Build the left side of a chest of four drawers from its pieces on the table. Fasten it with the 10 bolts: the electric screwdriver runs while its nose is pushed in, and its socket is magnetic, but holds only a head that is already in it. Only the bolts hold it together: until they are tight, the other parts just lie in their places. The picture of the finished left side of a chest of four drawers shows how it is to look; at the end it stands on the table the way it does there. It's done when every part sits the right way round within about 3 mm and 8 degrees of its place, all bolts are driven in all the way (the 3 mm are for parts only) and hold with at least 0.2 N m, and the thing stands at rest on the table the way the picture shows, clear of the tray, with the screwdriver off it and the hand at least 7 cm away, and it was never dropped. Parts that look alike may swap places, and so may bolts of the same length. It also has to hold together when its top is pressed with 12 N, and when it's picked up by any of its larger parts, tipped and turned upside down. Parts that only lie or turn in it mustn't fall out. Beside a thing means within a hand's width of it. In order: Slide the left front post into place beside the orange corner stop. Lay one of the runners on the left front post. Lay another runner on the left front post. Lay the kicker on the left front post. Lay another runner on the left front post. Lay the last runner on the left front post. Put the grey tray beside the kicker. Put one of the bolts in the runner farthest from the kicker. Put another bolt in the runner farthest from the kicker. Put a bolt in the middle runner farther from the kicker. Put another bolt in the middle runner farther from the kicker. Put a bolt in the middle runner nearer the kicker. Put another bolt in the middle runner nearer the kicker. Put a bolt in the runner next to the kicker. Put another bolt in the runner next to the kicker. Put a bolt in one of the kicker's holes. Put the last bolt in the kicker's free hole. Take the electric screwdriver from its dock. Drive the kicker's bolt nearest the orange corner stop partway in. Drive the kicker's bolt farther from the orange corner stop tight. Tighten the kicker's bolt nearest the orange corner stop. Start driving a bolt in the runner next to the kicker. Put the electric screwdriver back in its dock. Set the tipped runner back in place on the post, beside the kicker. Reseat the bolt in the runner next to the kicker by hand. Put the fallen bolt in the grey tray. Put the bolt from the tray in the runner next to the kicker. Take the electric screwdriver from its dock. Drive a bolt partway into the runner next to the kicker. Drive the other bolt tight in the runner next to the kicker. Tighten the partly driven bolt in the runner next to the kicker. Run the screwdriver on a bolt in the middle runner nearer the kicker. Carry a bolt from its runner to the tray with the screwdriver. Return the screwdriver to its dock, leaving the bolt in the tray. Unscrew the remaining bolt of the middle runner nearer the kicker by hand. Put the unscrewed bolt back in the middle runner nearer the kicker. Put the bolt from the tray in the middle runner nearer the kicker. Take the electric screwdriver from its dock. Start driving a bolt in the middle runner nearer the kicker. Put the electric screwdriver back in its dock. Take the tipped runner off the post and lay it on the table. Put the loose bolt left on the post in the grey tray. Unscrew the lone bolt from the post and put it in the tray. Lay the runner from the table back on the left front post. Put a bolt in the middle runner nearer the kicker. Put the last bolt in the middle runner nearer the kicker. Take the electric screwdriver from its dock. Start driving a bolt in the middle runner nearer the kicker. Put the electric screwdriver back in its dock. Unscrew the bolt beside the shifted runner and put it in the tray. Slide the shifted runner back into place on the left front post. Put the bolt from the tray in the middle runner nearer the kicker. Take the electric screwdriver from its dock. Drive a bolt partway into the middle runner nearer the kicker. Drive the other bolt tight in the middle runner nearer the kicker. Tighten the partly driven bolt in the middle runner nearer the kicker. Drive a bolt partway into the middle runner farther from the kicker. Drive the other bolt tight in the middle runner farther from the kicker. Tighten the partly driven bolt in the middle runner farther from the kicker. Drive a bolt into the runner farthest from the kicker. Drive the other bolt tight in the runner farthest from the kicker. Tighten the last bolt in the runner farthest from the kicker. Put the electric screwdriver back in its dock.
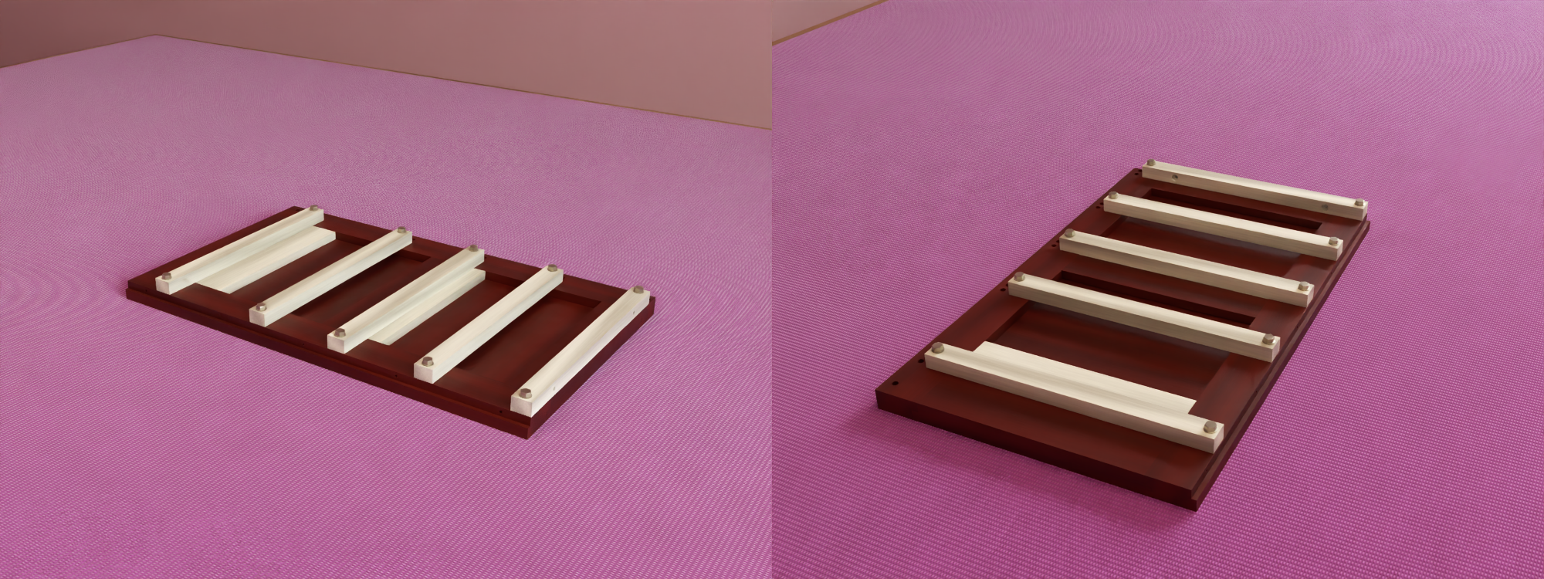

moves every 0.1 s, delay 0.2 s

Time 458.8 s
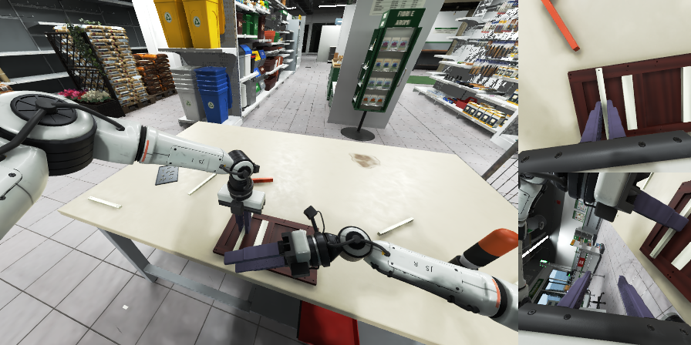C538 R482606297403523497522596517063e612584261 L486631339500600499596500472011e431529302 E502538

E405501
E401501
E418501
hold
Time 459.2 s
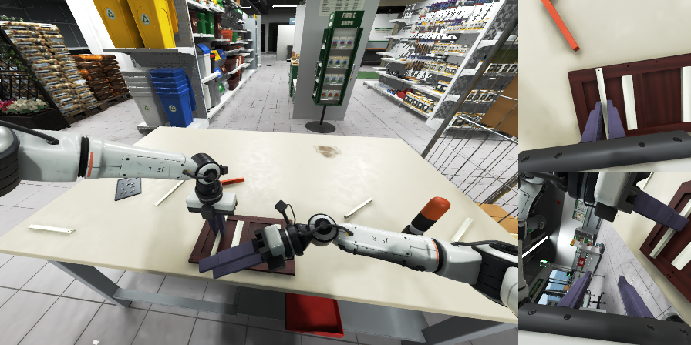C538 R469604296405523480518596521063e603582283 L466629338500600499599500490011e418527292 E488538

L500503500
hold
hold
hold
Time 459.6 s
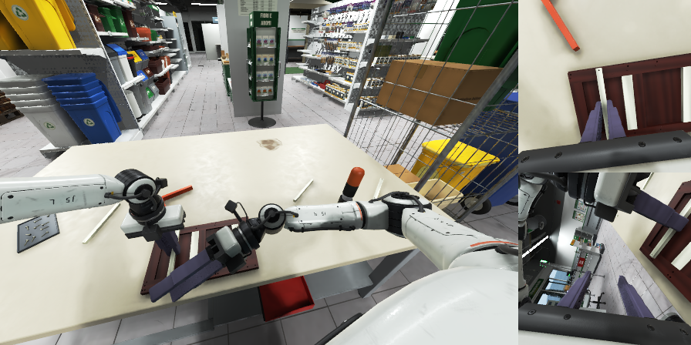C538 R453603282417523449510596526063e583581315 L436629320501600499597500523011e406526261 E473538

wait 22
R500500500500500500468
R505498503499501498500
R513494509499501496500
R523488515498501493500
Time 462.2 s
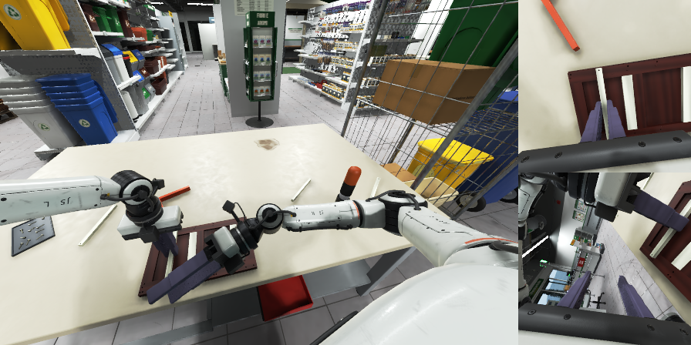C538 R452602283418523448510596526063e581580318 L433627321501600499597500525011e405525261 E472538

R532484520498502490500
R537481523498503488500
R539480525497503487500
R540480525497503487500
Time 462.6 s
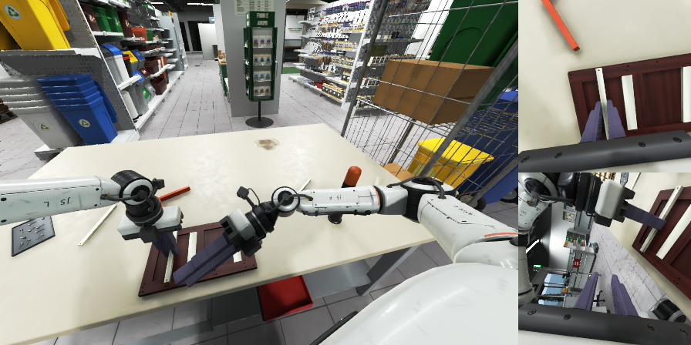C538 R463596290419532450523595523031e590570319 L433627321501600499597500525011e405525261 E472538

R541480525497503487500
R541479525497504488500
R541480525497504488500
R541479525497504487500
